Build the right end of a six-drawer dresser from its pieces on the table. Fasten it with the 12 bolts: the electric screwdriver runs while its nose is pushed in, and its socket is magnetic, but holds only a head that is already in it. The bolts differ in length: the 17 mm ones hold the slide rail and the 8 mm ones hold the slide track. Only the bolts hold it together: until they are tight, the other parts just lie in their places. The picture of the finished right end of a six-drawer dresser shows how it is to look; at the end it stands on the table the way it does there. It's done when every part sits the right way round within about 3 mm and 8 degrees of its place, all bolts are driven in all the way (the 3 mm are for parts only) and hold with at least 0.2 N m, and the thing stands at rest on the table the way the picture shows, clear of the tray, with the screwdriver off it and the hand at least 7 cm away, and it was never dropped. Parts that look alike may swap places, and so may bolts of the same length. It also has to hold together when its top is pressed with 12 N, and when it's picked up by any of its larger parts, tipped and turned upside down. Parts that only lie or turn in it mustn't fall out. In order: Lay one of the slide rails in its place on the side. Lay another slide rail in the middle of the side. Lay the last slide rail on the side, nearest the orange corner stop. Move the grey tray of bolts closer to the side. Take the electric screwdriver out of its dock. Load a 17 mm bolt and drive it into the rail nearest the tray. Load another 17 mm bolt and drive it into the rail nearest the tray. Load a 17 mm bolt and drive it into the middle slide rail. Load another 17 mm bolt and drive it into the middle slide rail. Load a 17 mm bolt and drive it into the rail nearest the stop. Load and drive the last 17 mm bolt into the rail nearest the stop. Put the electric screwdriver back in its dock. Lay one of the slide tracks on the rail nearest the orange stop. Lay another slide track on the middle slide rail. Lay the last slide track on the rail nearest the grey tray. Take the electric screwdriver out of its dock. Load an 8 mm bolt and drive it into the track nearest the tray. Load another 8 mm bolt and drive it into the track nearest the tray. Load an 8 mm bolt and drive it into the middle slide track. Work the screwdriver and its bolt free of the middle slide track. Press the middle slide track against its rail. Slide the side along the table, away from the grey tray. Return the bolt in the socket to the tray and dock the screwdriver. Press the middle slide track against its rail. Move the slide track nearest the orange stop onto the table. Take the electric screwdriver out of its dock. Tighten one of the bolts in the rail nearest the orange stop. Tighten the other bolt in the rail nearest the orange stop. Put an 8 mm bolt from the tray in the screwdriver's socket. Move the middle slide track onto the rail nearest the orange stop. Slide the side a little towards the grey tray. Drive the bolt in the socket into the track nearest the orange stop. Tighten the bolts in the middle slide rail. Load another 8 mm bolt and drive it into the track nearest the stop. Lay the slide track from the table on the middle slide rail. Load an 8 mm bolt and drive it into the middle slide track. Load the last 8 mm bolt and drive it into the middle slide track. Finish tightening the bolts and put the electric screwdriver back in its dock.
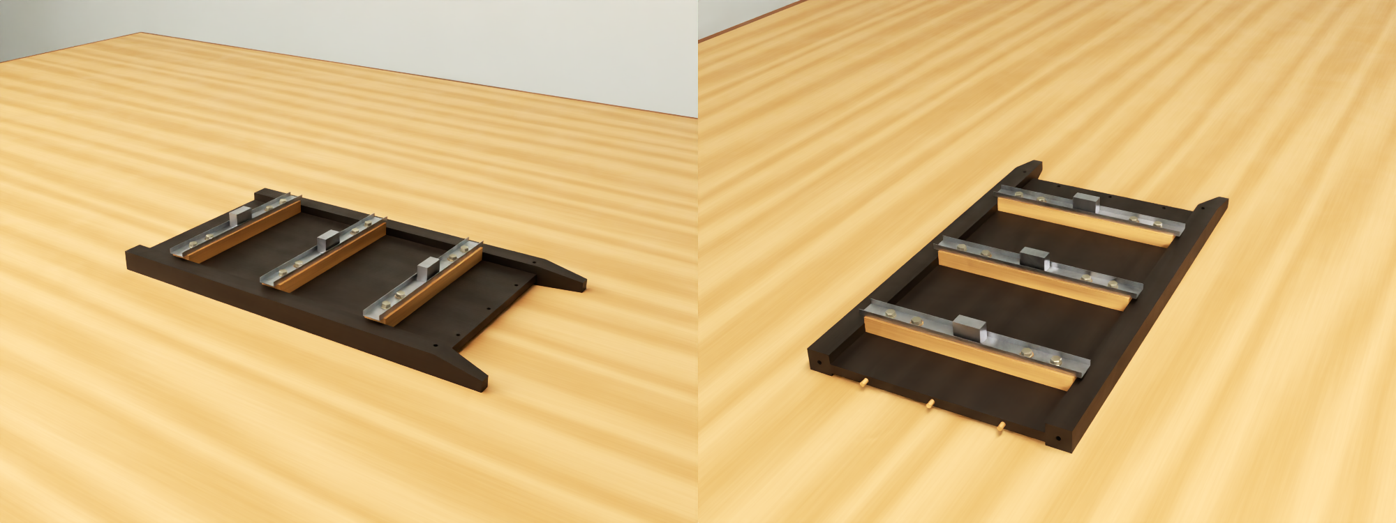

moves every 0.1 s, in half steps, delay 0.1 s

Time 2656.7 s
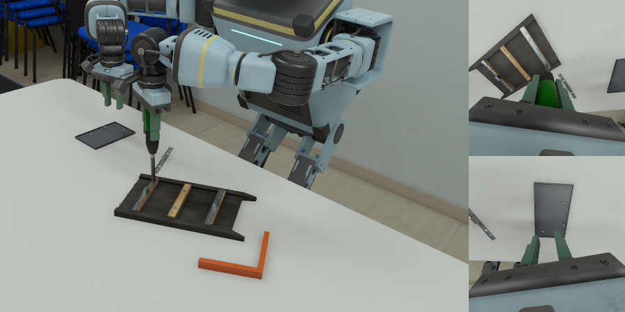C530 R420653575500600500408500539030e403593650 L457639508500600500448500585031e532589490

hold
hold
hold
hold
